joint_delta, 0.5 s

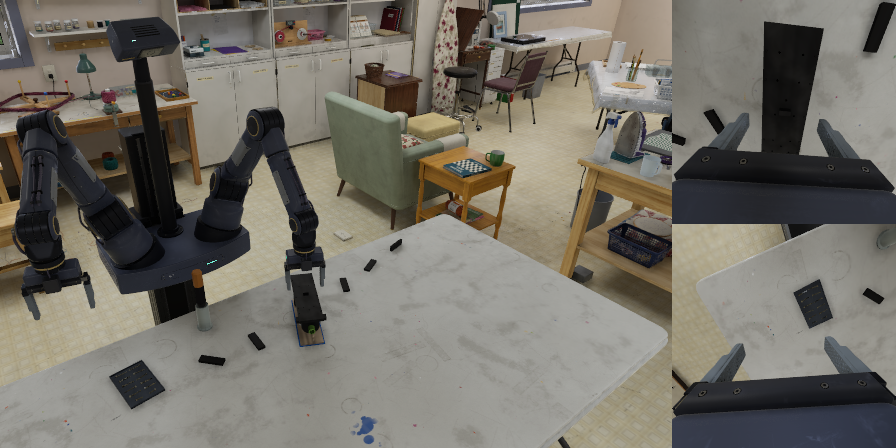R joints -1 11 -24 96 -15 67 -3, 402 -400 303, 0 1 -100, 26 96 1, 110. L joints -13 39 -25 104 -6 37 -27, 467 247 136, 2 -1 -100, 42 91 0, 94. Torso joints 548. Base. Camera 1545 -437 1081, -70 52 -50, 59 81 1

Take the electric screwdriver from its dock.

L491491497501498510506497 B500500500
